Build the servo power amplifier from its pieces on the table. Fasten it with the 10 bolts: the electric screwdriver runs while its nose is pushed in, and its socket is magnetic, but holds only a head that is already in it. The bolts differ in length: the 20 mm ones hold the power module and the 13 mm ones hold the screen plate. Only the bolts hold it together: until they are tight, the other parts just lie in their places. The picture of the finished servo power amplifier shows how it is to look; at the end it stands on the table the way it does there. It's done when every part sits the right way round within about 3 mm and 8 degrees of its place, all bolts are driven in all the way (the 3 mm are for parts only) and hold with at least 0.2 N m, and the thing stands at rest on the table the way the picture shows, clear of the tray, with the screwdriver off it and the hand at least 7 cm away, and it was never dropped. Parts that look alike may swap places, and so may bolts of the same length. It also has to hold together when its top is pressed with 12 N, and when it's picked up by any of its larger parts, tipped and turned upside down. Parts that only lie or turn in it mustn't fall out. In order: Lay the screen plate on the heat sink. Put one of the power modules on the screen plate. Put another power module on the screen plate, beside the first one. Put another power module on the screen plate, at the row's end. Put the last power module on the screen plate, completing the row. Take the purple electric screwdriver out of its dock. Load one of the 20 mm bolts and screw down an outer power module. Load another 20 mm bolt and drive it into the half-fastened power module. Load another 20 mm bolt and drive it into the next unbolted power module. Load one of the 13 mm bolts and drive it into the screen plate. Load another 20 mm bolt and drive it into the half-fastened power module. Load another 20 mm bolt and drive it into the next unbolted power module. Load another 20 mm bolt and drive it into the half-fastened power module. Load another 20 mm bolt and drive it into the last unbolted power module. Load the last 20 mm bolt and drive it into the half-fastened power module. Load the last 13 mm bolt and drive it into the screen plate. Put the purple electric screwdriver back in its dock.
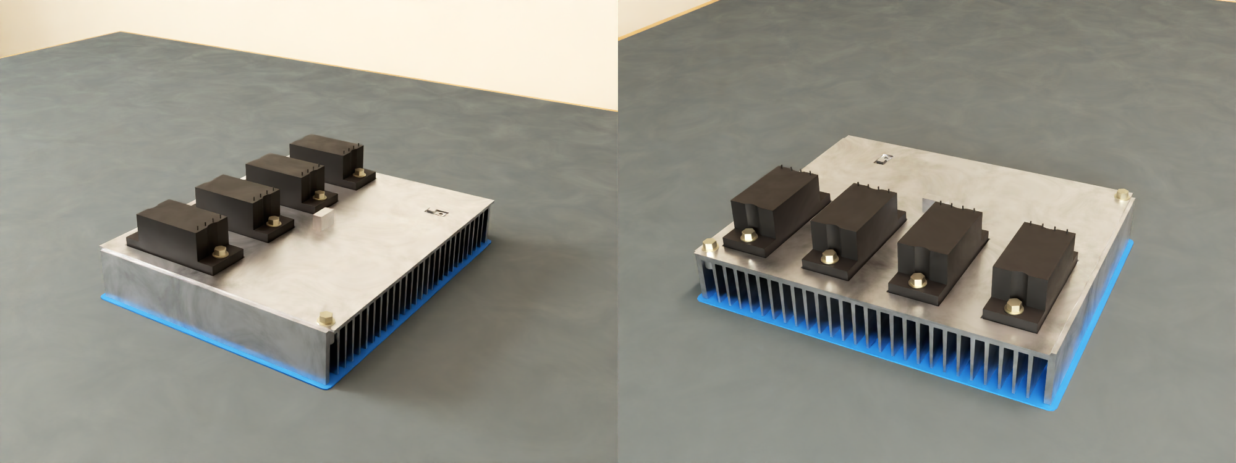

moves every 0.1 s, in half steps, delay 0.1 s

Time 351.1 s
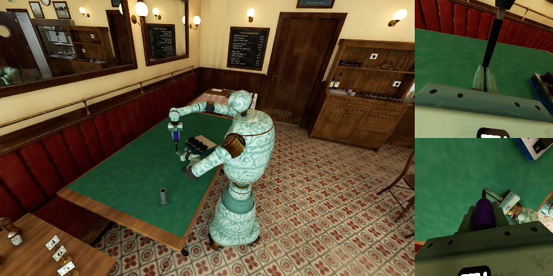C531 R438690555501600501599499515037e506627581 L437726556421516559559500580003e481691456

L501494499
R503504500
hold
hold
hold
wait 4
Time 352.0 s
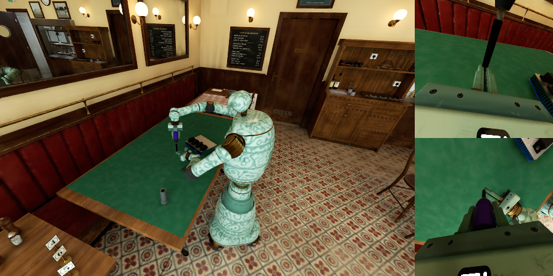C531 R438690555501600500599499515037e506627581 L437725556421516559560500580003e481691456

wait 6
L501496499501500501517
hold
hold
L503502500
L504502498
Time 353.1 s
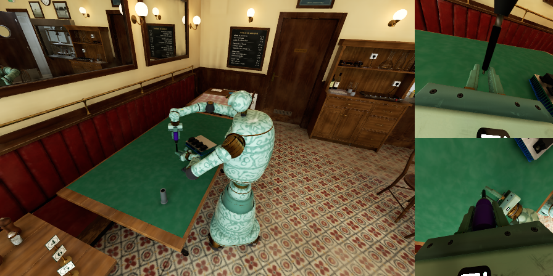C531 R438691556501600501599499515037e506627581 L437725556421515559560500580020e481691456

L507500496
L511500491
L519500485
R504496501 L524500481501500499500
R513494507 L519498477505498491500
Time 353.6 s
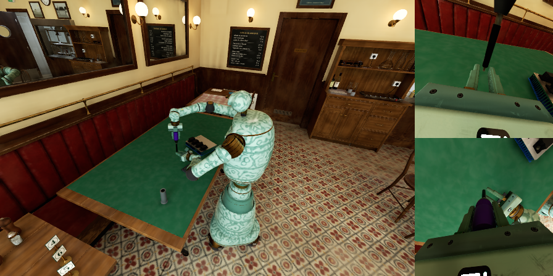C531 R438691556501600501599499515037e506627581 L440725555421515559560500580020e482692454

R526494516 L512496476512496484500
R543494530 L501490479519492474500
R561492541 L489484479524490465500
R575490549 L481480479529488461500
R586490554 L477478478531486458500e492490473
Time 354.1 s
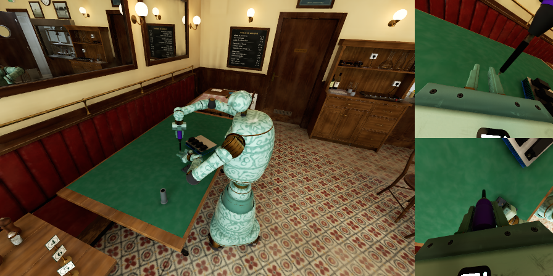C531 R447690562500600501599500516037e511623595 L441723548421523557553477582020e483693447

R592490557 L475474479531486455500
R592492557 L473472480531484455500
R589490557 L474474478530480457500
R589488557 L475478477530478457500
R588490558 L474476475530478457500
